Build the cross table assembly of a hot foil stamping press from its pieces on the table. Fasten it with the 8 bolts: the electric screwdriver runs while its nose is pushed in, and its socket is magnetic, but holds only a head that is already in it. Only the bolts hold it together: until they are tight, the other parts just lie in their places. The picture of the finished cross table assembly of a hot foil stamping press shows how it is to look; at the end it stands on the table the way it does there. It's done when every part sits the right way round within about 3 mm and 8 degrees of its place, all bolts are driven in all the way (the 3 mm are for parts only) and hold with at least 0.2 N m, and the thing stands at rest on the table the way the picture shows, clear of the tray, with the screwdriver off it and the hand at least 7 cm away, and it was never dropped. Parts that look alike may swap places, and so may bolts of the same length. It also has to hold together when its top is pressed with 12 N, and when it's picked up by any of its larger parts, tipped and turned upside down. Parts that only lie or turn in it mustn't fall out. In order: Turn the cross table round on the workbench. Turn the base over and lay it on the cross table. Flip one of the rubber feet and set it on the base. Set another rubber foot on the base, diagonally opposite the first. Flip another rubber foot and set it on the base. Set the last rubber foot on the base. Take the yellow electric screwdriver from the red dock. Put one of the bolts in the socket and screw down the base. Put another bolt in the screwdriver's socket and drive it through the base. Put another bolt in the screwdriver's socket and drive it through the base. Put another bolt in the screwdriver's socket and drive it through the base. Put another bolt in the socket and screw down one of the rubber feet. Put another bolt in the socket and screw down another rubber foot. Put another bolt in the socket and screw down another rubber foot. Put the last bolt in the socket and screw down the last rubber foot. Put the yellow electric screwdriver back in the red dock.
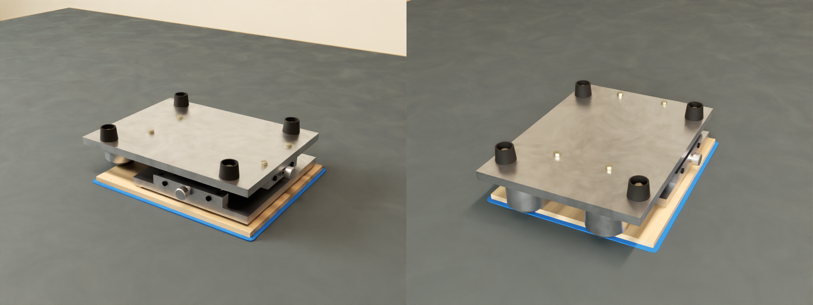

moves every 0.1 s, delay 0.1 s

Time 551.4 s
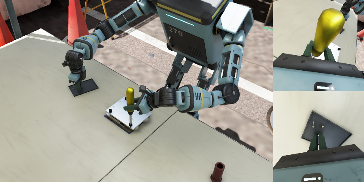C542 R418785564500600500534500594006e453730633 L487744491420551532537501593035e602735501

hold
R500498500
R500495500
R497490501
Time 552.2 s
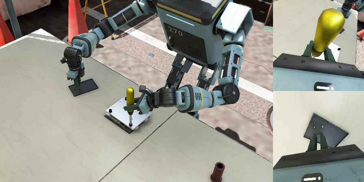C542 R416780565500600500534500594011e452728633 L487744491420551532537501593035e602735501

hold
hold
hold
hold
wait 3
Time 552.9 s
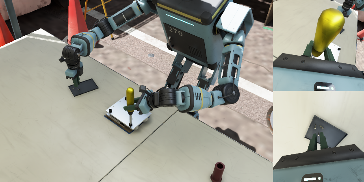C542 R415779566500600500534500594011e452727633 L487744491420551532537501593035e602735501

hold
hold
hold
hold
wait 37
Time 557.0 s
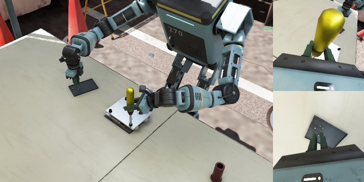C542 R415779566500600500534500594011e452727633 L487744491420551532537501593035e602735501

R499502500500500500497
R499505499500500500506
R499509499500501500500
R499513499
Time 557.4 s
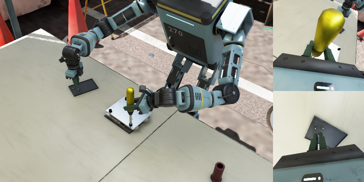C542 R415779566500600500534500594007e452727633 L487744491420551532537501593035e602735501

R499514500500501500500
R500511500
R500508499
R500506499
